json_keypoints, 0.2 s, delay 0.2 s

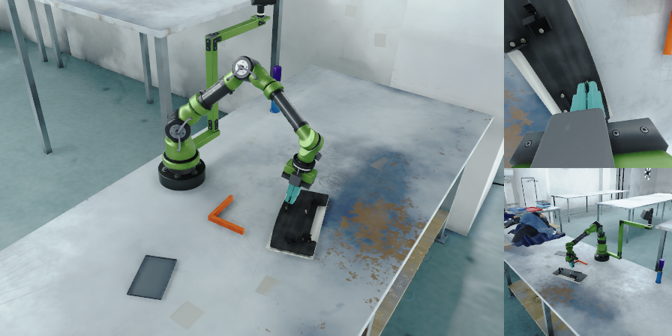R 432 42 84, -17 -11 -98, -97 -15 18, 6. Camera 996 -1009 1005, -47 68 -56, 81 58 3
{"arm": {"points": [452.3, 54.4, 201.6, 444.9, 43.7, 81.6, 419.6, 39.9, 86.3]}}

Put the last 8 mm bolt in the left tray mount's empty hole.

{"arm": {"points": [470.1, 134.6, 197.4, 476.8, 126.7, 77.4, 456.9, 128.7, 77.8]}}
